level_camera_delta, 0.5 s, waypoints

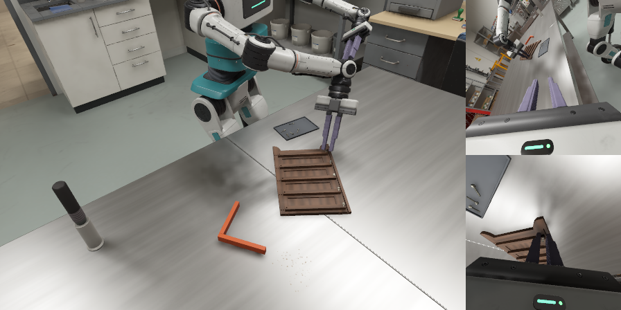R 269 671 820, -21 86 -47, 89 -4 -46, 14. L 470 579 1331, -42 41 -81, -53 61 59, 27. Base. Camera 703, -5 64 77, 100 8 0

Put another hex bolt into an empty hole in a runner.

R486445518514482497500 L500500500 B500500500
